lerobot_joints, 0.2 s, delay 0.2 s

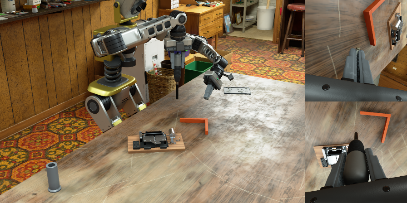R joints 110 41 -87 98 -72 104 -75, 431 -171 302, -1 -1 -100, 71 70 -1, 33. L joints 57 44 -71 92 -71 54 18, 465 68 78, 1 -77 -64, -21 -63 75, 2. Torso joints 360. Base. Camera 1278 -1694 853, -50 78 -38, 84 53 -2
{"right_j1.pos": 110.1, "right_j2.pos": 40.6, "right_j3.pos": -87.0, "right_j4.pos": 97.6, "right_j5.pos": -72.2, "right_j6.pos": 104.0, "right_j7.pos": -75.1, "right_grip.pos": 30, "left_j1.pos": 57.4, "left_j2.pos": 44.0, "left_j3.pos": -70.5, "left_j4.pos": 91.8, "left_j5.pos": -71.4, "left_j6.pos": 54.5, "left_j7.pos": 17.6, "left_grip.pos": 2, "t1.pos": 360.4, "forward.pos": 0.0, "left.pos": 0.0, "turn_left.pos": 0.0}

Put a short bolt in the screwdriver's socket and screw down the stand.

{"right_j1.pos": 109.3, "right_j2.pos": 34.1, "right_j3.pos": -86.4, "right_j4.pos": 91.3, "right_j5.pos": -73.3, "right_j6.pos": 103.5, "right_j7.pos": -77.9, "right_grip.pos": 0, "left_j1.pos": 49.3, "left_j2.pos": 34.4, "left_j3.pos": -63.9, "left_j4.pos": 89.9, "left_j5.pos": -70.5, "left_j6.pos": 48.6, "left_j7.pos": -21.4, "left_grip.pos": 0, "t1.pos": 360.5, "forward.pos": 0.0, "left.pos": 0.0, "turn_left.pos": 0.0}
